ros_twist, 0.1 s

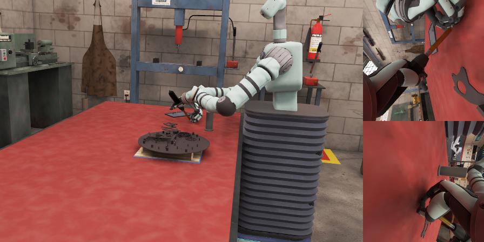R 476 -70 2, 57 32 -75, -59 80 -11, 0, tips 15 35 89, 16 46 91, 5 38 53. L 575 4 84, 75 0 -67, -17 97 -19, 0, tips 15 -58 96, 18 -62 106, 4 -31 101. Base. Camera 215 1853 501, 16 -96 -25, -98 -17 5

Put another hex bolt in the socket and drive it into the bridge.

right_twist: {linear: {x: 0.000, y: -0.002, z: 0.004}, angular: {x: 0.00, y: 0.00, z: 0.00}}
right_gripper: {position: 0.000}
right_thumb: {thumb_x: 0.000, thumb_y: 0.000, thumb_z: 0.000}
right_index: {index_x: 0.000, index_y: 0.000, index_z: 0.000}
right_middle: {middle_x: 0.000, middle_y: 0.000, middle_z: 0.000}
left_twist: {linear: {x: -0.006, y: -0.004, z: -0.009}, angular: {x: 0.00, y: 0.00, z: 0.00}}
left_gripper: {position: 0.000}
left_thumb: {thumb_x: 0.000, thumb_y: 0.000, thumb_z: 0.000}
left_index: {index_x: 0.000, index_y: 0.000, index_z: 0.000}
left_middle: {middle_x: 0.000, middle_y: 0.000, middle_z: 0.000}
cmd_vel: {linear: {x: 0.000, y: 0.000}, angular: {z: 0.00}}
